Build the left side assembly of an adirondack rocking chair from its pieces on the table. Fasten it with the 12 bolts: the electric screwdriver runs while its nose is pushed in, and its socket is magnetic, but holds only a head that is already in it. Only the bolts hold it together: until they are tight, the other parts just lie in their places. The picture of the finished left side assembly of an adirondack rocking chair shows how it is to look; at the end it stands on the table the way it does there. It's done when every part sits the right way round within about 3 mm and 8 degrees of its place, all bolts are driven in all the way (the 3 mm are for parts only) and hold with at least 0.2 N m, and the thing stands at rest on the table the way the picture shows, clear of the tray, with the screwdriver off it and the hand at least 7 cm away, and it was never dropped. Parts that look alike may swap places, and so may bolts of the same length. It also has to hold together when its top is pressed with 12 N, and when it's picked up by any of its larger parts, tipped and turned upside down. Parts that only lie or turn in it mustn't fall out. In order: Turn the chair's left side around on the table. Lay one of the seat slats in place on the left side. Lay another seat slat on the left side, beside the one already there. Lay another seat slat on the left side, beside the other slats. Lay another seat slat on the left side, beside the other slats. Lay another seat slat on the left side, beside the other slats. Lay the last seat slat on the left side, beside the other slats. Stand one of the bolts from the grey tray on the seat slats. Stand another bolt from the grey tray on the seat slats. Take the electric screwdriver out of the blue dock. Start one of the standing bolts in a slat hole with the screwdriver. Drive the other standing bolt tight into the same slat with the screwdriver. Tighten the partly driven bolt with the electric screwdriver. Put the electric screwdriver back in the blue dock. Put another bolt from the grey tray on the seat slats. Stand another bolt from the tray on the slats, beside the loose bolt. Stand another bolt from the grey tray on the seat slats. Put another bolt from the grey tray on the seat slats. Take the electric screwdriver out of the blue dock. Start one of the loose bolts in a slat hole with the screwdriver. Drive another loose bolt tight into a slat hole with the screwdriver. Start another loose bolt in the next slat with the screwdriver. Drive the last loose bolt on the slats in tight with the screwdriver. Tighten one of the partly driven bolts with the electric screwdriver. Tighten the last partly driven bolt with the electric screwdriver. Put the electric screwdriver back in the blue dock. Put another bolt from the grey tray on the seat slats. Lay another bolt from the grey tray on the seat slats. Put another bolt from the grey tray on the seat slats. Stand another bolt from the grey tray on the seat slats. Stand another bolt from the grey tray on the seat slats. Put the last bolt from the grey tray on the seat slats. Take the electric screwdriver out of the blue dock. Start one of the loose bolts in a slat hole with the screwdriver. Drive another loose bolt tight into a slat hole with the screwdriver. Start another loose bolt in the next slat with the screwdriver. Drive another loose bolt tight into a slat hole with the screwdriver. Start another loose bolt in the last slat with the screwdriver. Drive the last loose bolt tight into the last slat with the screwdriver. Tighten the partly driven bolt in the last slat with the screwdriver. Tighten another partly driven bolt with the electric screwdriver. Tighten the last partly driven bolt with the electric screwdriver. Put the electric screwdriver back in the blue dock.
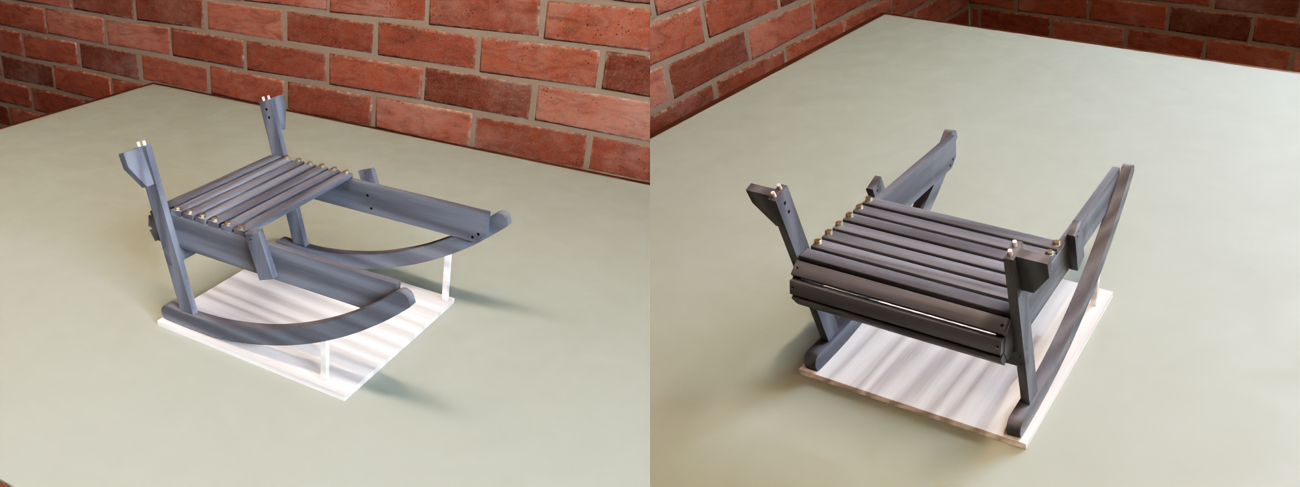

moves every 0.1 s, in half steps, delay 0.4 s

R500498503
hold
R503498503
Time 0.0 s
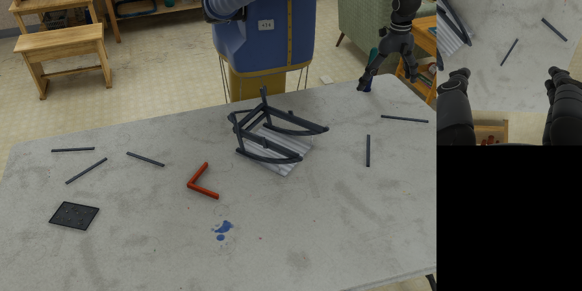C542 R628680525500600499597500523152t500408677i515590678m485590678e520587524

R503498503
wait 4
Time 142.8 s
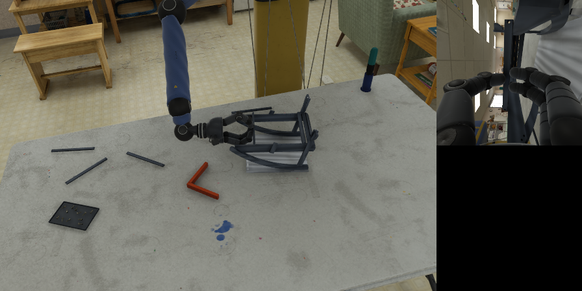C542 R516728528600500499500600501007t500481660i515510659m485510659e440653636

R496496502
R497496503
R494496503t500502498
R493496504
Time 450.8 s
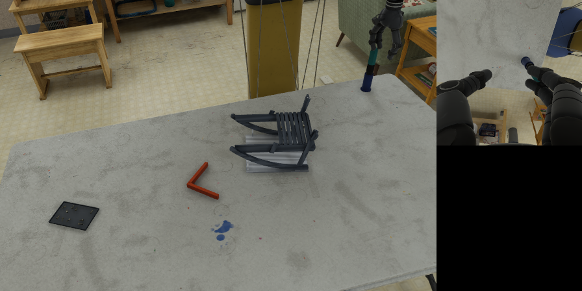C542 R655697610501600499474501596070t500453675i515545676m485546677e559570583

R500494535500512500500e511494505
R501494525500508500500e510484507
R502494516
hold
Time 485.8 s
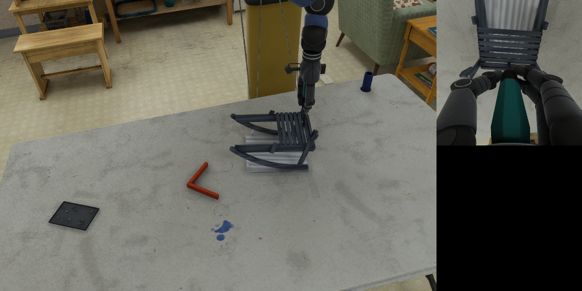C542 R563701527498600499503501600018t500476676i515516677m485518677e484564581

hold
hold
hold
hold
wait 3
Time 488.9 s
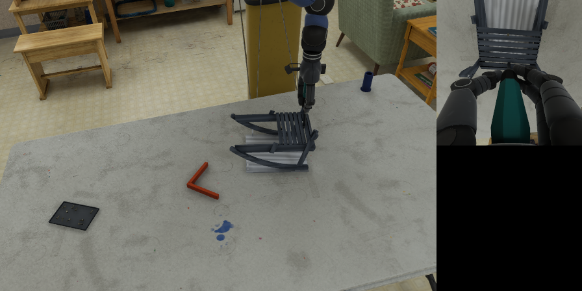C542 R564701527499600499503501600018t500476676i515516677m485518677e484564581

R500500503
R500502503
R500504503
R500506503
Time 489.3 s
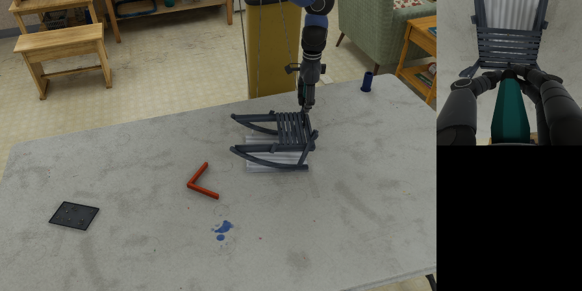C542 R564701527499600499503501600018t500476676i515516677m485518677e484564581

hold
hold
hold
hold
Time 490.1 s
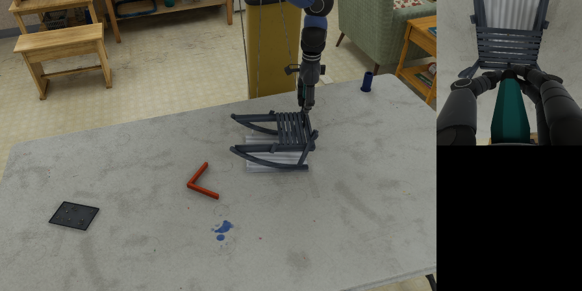C542 R563702527499600499503501600018t500476676i515516677m485518677e484564581

hold
hold
hold
hold
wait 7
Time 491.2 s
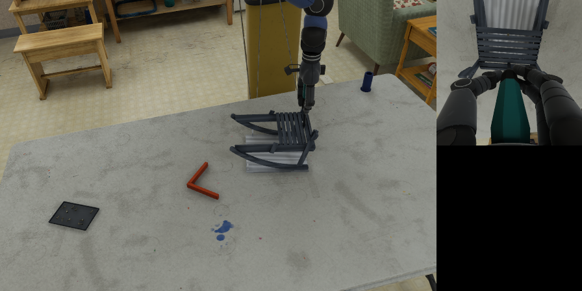C542 R563702527499600499503501600018t500476676i515516677m485518677e484565581

hold
hold
hold
hold
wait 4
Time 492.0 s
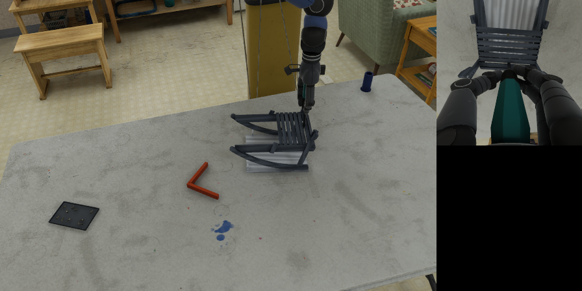C542 R563702527499600499503501600018t500476676i515516677m485518677e484565581

hold
hold
hold
hold
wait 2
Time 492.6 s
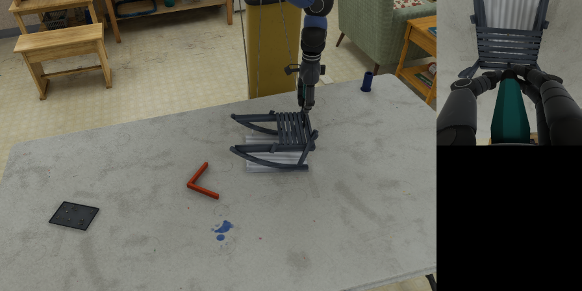C542 R563702527499600499503501600018t500476676i515516677m485518677e484565581

hold
hold
hold
hold
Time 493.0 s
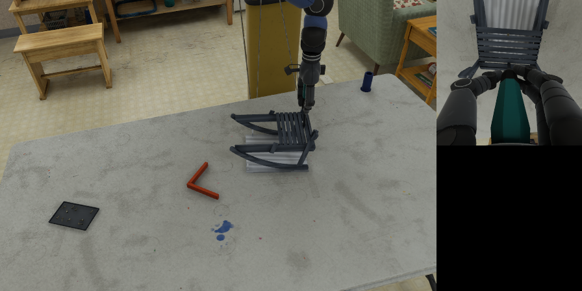C542 R563702527499600499503501600018t500476676i515516677m485518677e484565581

hold
hold
hold
hold
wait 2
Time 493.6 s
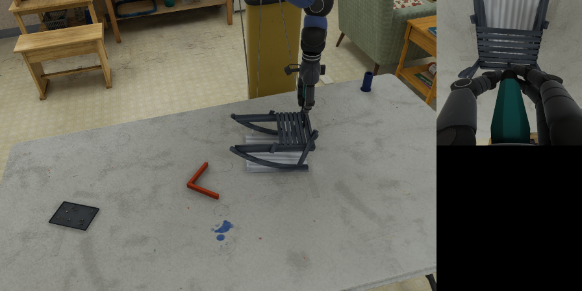C542 R563702527499600499503501600018t500476676i515516677m485518677e484565581

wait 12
R502498504
R502496504
R500492503
R500488503
R500482503e503492500
R502476504
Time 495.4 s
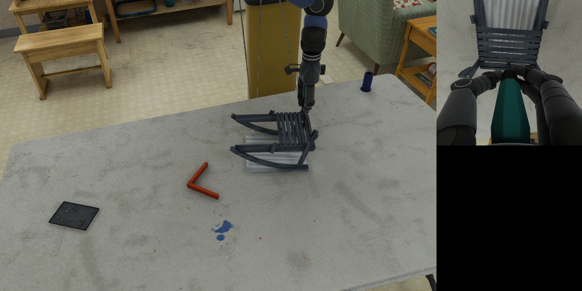C542 R563702527499600499503501600018t500476676i515516677m485518677e484564581

R503474503
R501476499
R500476489
R501480473
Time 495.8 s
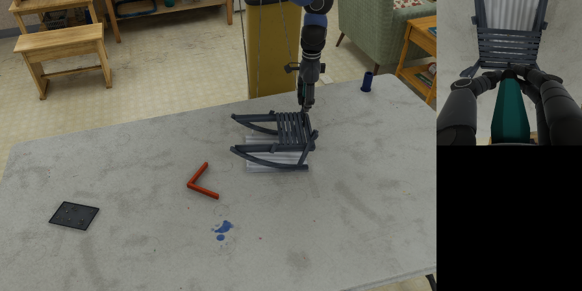C542 R563700527499600499503501600018t500476676i515516677m485518677e483563581

R500482459
R500486445i500484494
R498488435
R497492439e527534489
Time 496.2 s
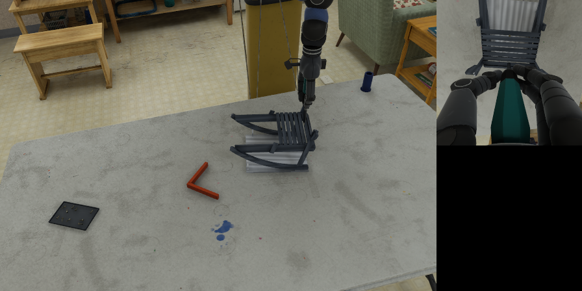C542 R563696525499600500503500600018t500476676i515516677m485518677e483560581

R496494446
R496498463
R501494479
R500494492
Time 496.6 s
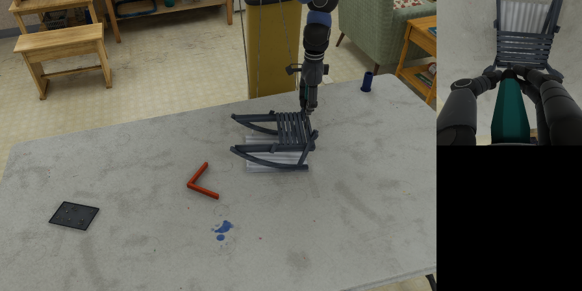C542 R562694512499600500502500600018t500476676i515516677m485518677e489561580

hold
R500496503497500500500
hold
hold
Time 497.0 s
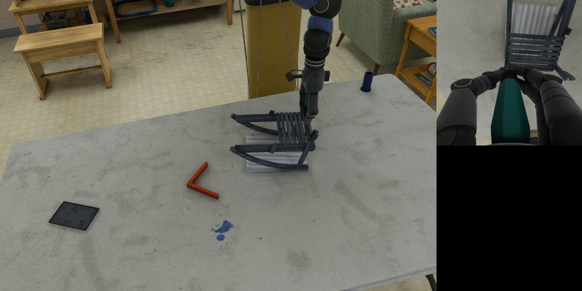C542 R561694504499600500503500600018t500476676i515516677m485518677e492565579

hold
hold
hold
hold
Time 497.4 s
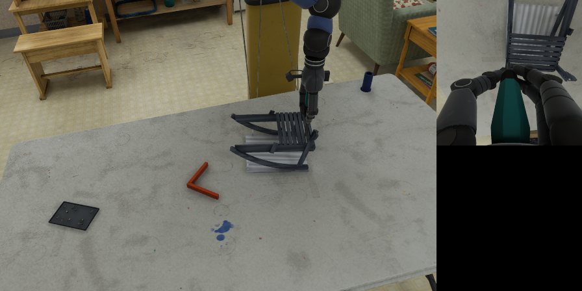C542 R561694504499600499503501600018t500476676i515516677m485518677e492565579

hold
hold
hold
hold
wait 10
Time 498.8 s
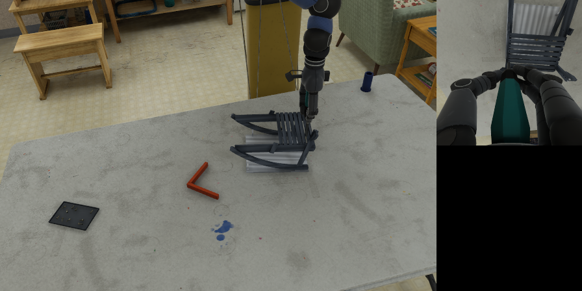C542 R561694504499600499503501600018t500476676i515516677m485518677e492565579

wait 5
R500500503
R500506503
R499512504
R499512504
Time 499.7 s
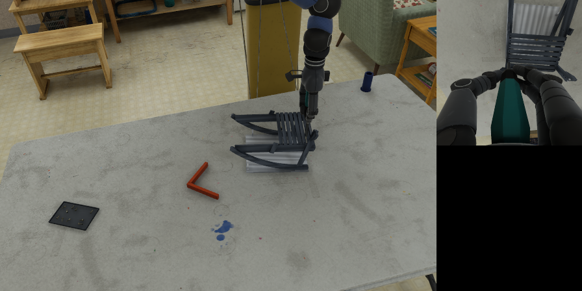C542 R561694504499600499503501600018t500476676i515516677m485518677e492565579

R500508503
R500504503
R502500504
R502498504
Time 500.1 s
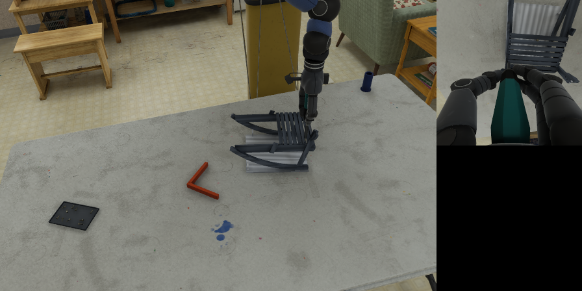C542 R561697504499600499503501600018t500476676i515516677m485518677e492567578

R503498503
hold
hold
hold
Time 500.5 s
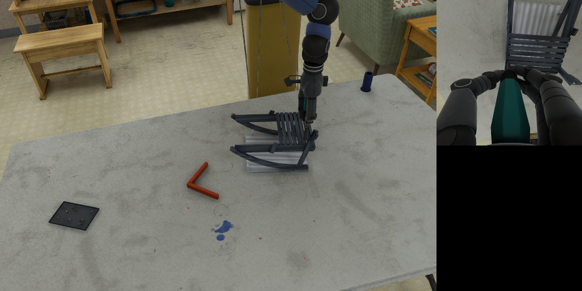C542 R561699505499600499503501600018t500476676i515516677m485518677e492568578

R500494503
hold
Ri500484493
hold
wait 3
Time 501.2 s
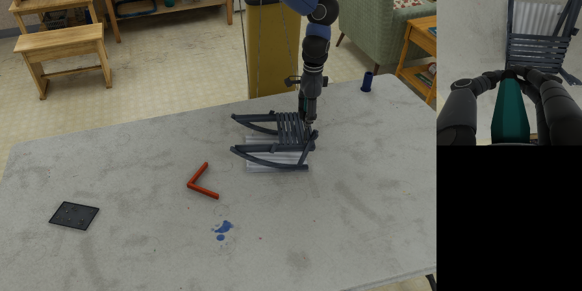C542 R561699504499600499503501600018t500476676i515516677m485518677e492568578

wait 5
R502496504
R502498504
R500498503
hold
R501498501
R503500500
R501500501
R503498503
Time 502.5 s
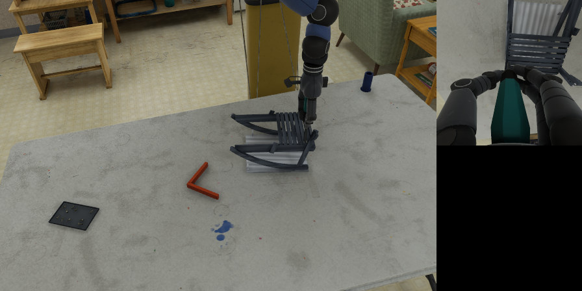C542 R561699505499600499503501600018t500476676i515516677m485518677e492569578

R502496504
hold
R500496506
R499498504m500482493
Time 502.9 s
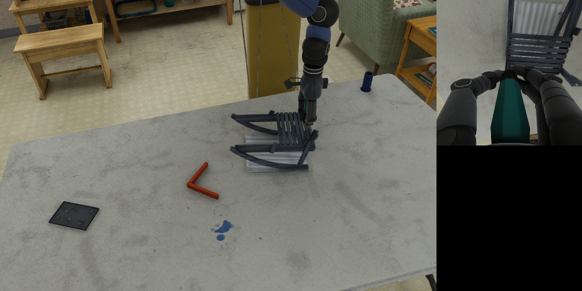C542 R561700504499600499503501600018t500476676i515516677m485518677e492569578

hold
R500498503
R501498501
hold
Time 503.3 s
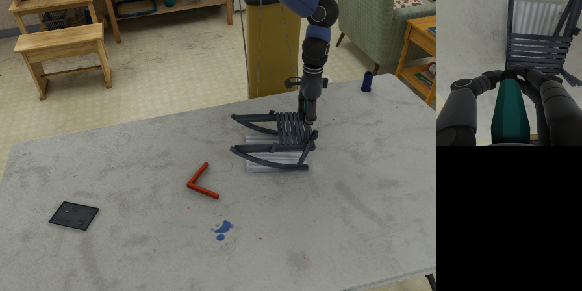C542 R561700504499600499503501600018t500476676i515516677m485518677e492569578

hold
R503498503
hold
hold
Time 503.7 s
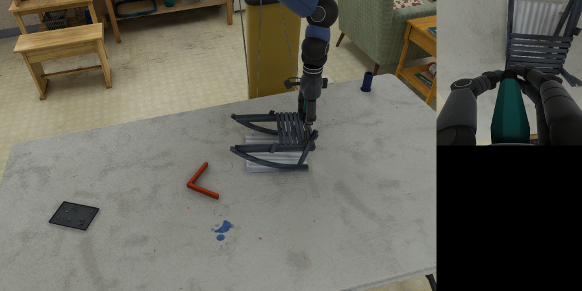C542 R560700504499600499503501600018t500476676i515516677m485518677e492569578

R502498504
hold
hold
R500496503
hold
